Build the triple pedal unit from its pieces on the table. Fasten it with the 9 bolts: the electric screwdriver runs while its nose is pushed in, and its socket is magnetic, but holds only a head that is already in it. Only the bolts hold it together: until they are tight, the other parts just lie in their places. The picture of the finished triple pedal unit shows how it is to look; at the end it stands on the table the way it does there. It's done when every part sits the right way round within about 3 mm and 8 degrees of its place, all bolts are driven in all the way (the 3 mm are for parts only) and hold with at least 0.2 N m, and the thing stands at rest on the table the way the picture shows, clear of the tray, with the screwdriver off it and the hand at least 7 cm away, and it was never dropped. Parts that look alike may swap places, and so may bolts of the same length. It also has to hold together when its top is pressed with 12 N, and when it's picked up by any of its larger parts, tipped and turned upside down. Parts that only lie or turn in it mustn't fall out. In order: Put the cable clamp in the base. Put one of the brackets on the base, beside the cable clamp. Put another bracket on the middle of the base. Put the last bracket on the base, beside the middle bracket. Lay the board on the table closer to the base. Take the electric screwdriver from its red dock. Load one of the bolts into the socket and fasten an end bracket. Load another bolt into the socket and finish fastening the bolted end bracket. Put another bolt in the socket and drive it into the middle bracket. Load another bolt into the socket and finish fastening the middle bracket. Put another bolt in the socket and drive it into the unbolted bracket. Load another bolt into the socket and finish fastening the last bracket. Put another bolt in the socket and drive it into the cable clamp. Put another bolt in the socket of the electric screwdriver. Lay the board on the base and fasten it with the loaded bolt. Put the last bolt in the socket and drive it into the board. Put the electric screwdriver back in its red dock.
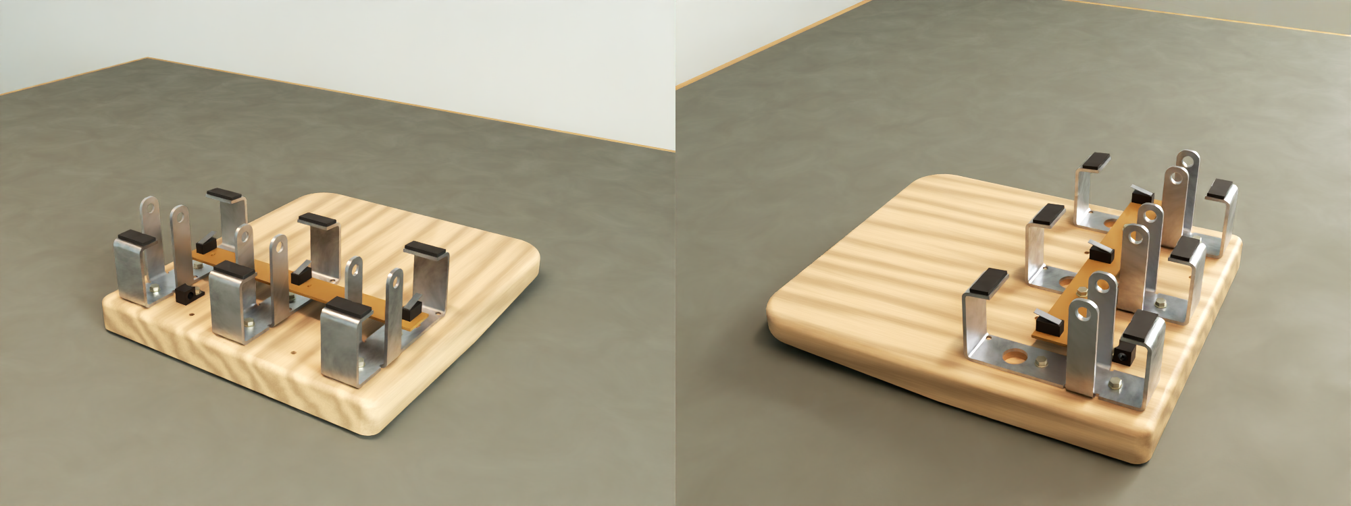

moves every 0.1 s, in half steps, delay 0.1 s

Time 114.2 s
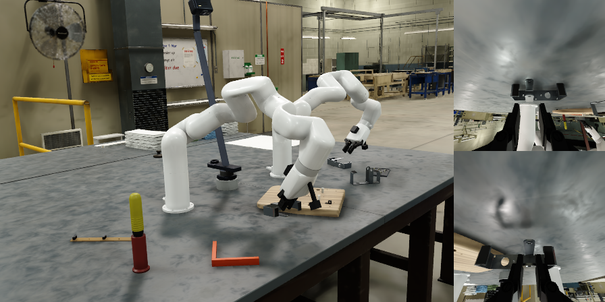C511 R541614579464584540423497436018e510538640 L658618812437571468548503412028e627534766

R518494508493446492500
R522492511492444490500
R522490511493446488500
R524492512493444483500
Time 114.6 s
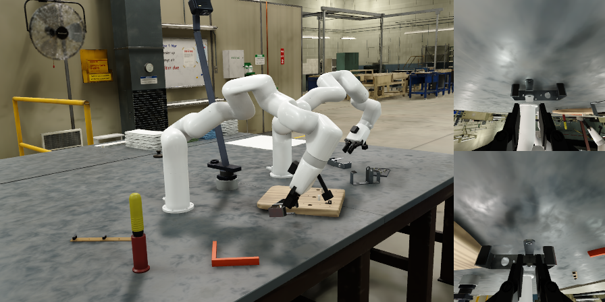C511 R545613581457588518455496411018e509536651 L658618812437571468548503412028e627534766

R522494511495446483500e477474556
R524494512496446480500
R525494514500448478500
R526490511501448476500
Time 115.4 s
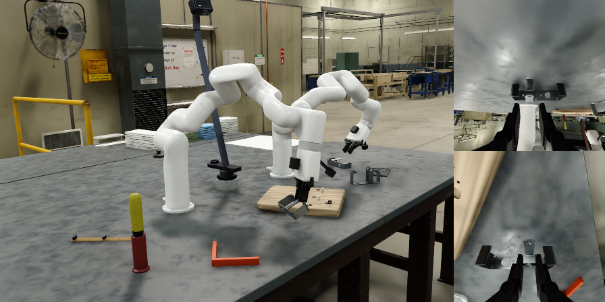C511 R556610586484598492530497405018e496522667 L658618812437571468548503412028e627534766

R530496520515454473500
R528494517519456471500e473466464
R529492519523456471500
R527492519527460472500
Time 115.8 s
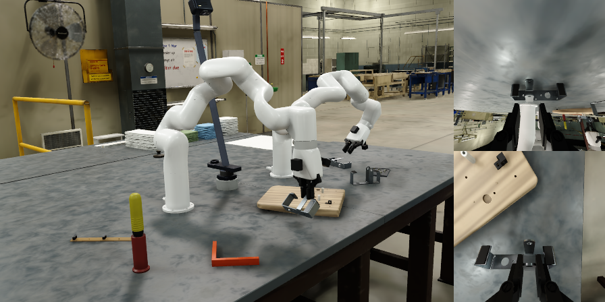C511 R562609590506600501560497420018e489513662 L658618812437571468548503412028e627534766

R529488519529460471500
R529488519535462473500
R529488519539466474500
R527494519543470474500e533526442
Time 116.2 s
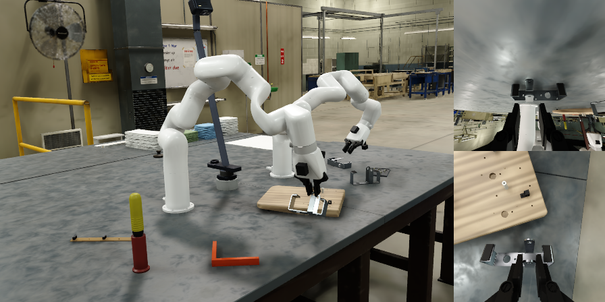C511 R568607594522594526581497441019e487510650 L658618812437571468548504412028e627534766

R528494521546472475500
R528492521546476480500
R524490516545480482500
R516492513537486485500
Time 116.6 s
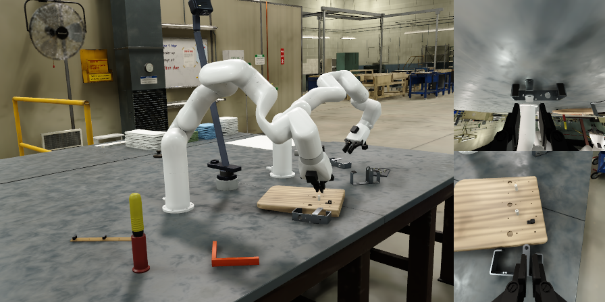C511 R574605598528577557591498458003e494516638 L658618812437571468548504412028e627534766

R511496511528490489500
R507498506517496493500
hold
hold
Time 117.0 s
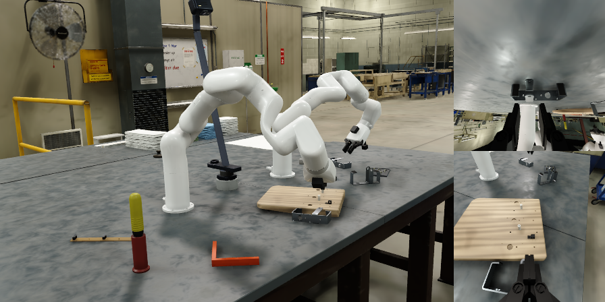C511 R576604600528562573594498465000e497522629 L658618812437571468548504412028e627534766

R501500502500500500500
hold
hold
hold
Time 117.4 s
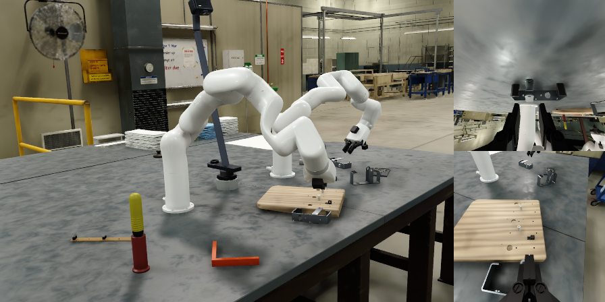C511 R577604600529562573594498465000e497522629 L658618812437571468548503412028e627534766

hold
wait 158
R499510503493506503500
R497520508483512507514
R497522514470514512506
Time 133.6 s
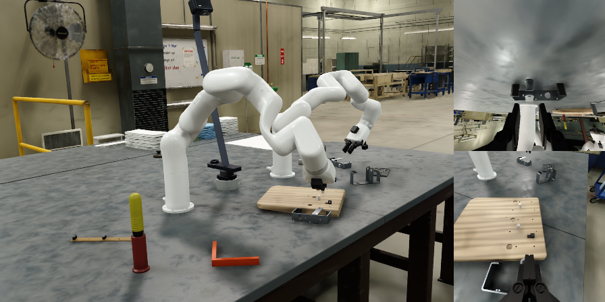C511 R576605600530565570593498462000e497522630 L658618812437571468548503412028e627534766

R494524511458514519524
R495522509447512523500
R493524505442510527528e482478585
R495518504439508531500
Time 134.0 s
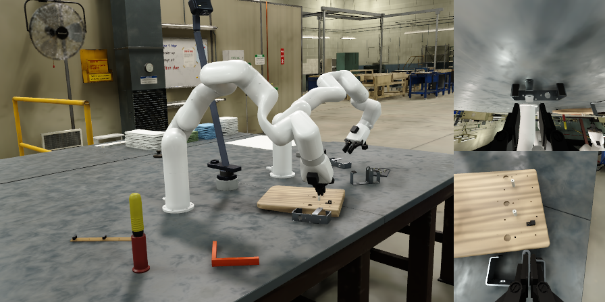C511 R575611602525586544589498454007e493515643 L658618812437571468548503412028e627534766

R494518502437506532500
R496514501437504532500e507520588
R496514501440504533500
R499508503445502530500
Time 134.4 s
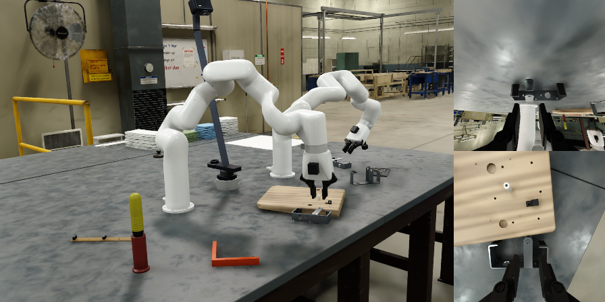C511 R574614603505600503588497452030e492515660 L658618812437571468548503412028e627534766

R497504499450502526500
R498502501461500520500e515546559
R498502501474500515500
R497500499484500509500
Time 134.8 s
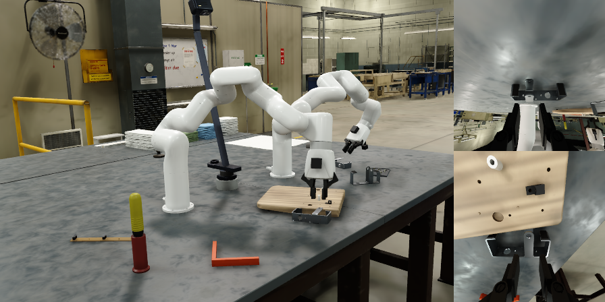C511 R573615603489595472588496452030e495523675 L658618812437571468548503412028e627534766

R499500498
hold
hold
hold
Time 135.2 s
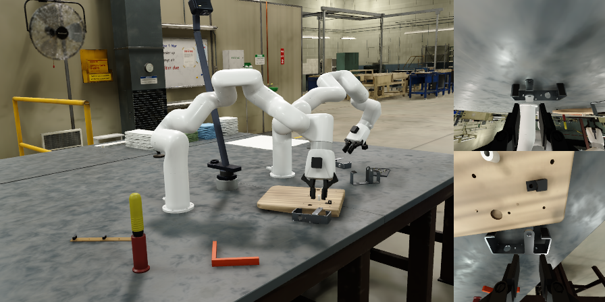C511 R573615603487594468588496453030e495526677 L658618812437571468548503412028e627534766

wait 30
R500502500
R499508498
R498516494501502502500
R496526491
R496532489
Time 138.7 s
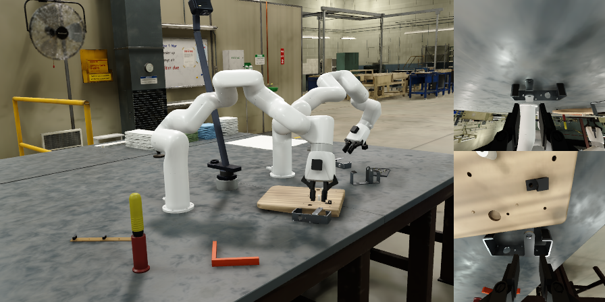C511 R573617602486594468588497452030e496527677 L658618812437571468548503412028e627534766

R494534491502500499500
R494530490
R497526488e509514501
R496526491
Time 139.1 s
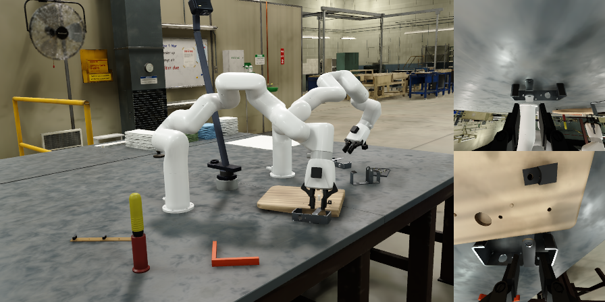C511 R572624600486594469587497451030e498529676 L658618812437571468548503412028e627534766

R497522493
R497514493
R497510497
hold
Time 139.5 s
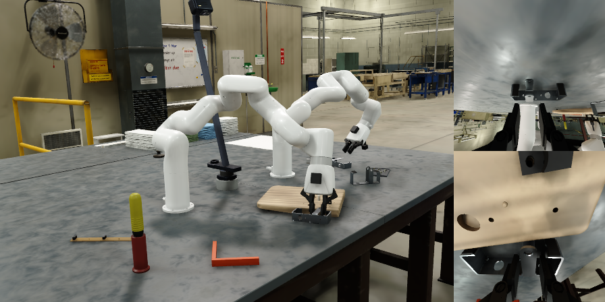C511 R571628598486594469587497452030e500531675 L658618812437571468548503412028e627534766

hold
R500500500499500498470
hold
R501500502500500500500
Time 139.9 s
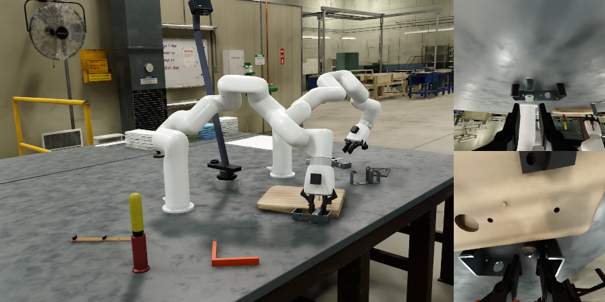C511 R571628598487594469587496452030e500531676 L658618812437571468548503412028e627534766

hold
hold
hold
hold
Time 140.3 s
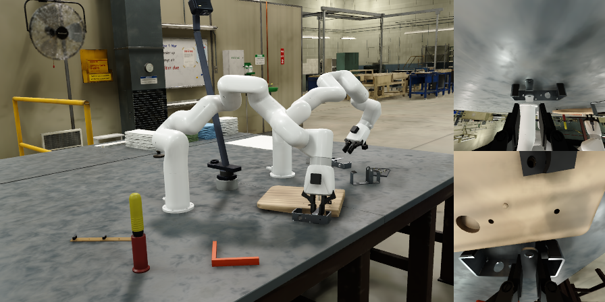C511 R571628598487594469587496452018e500531676 L658618812437571468548503412028e627534766

hold
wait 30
R499496498
R499484492
R496468484
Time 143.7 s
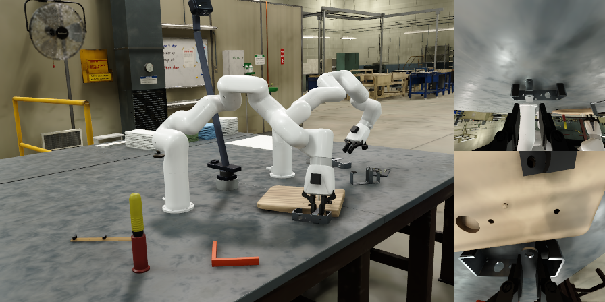C511 R571628598487594469587496452018e500531676 L658618812437571468548503412028e627534766

R495448487
R495432493502500499500
R501418502511498496500e471458488
R504414500522498489500
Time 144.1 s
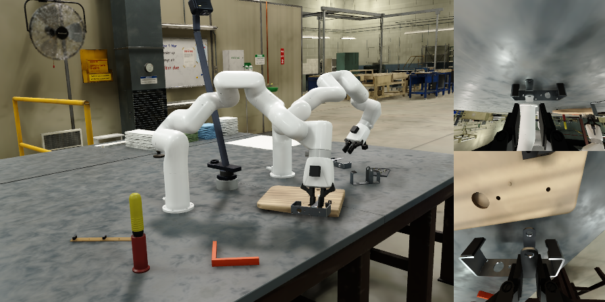C511 R570619596487594469588496452018e497526674 L658618812437571468548503412028e627534766

R506426500536496481500
R506448498545494478500
R505464496551494475500
R508472503552494475500e484474429
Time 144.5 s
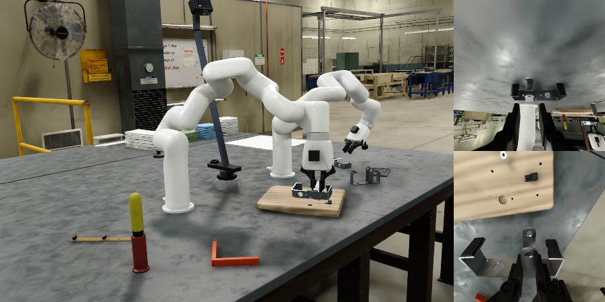C511 R571604596499600491588497454018e490515664 L658618812437571468548503412028e627534766

R508480503552494475500
R507486501552492475500
R506496500552492475500
R507504501555494476500
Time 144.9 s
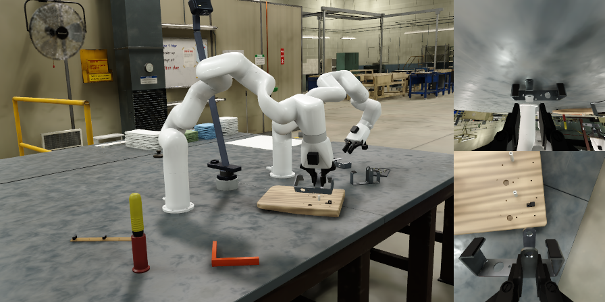C511 R572600596515595528590498457018e489511649 L658618812437571468548504412028e627534766

R507512501553494477500
R508520503554494478500e536546428
R507528501554494478500
R503536503556494480500
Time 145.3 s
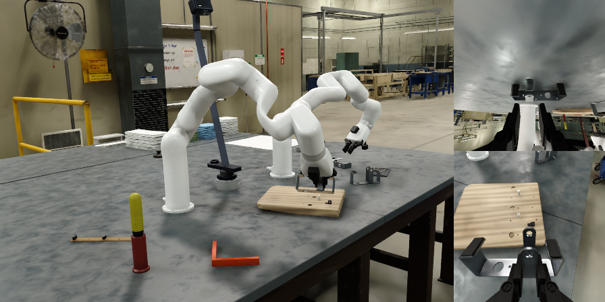C511 R574602596527575561592499461018e494517635 L658618812437571468548504412028e627534766

R503540501552494479500
R503542501546494481500
R503534501536496488500
R501524497525498492500
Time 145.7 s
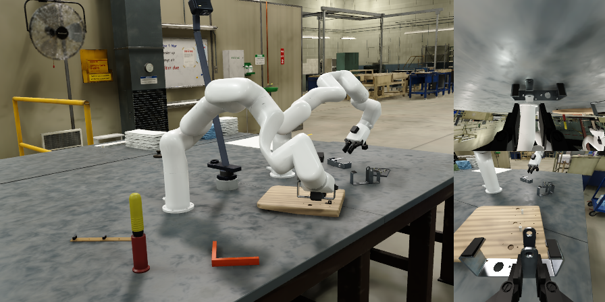C511 R574609597531548582593500465018e500531618 L658618812437571468548504412028e627534766

R501508497511500496500
hold
R500500500
hold
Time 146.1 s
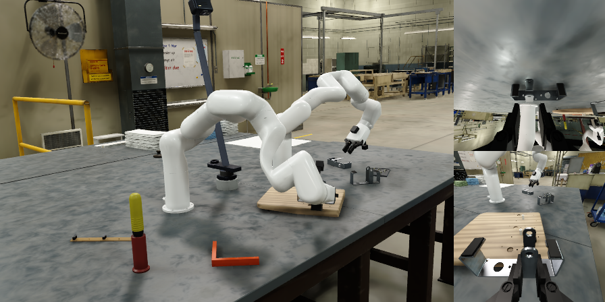C511 R575613597532534588594500466018e501538613 L658618812437571468548504412028e627534766

hold
hold
hold
R500500500502500499500
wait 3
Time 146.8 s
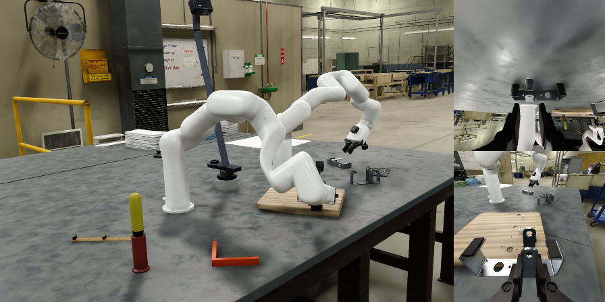C511 R575613596532533589594500466018e501538613 L658618812437571468548503412028e627534766

R500498500
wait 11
R503500507
R505500517
R512502534e508490525
R516502545
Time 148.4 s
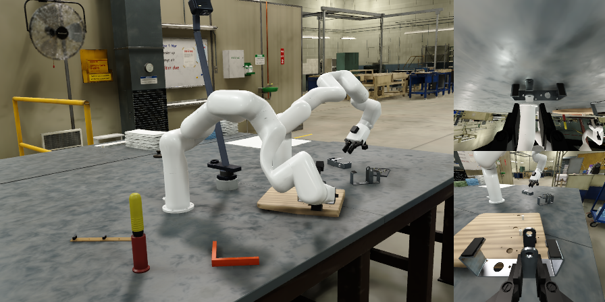C511 R575613598532533589594500466018e501537614 L658618812437571468548503412028e627534766

R518506555
R518508551
R516516541499500498500
R510524526
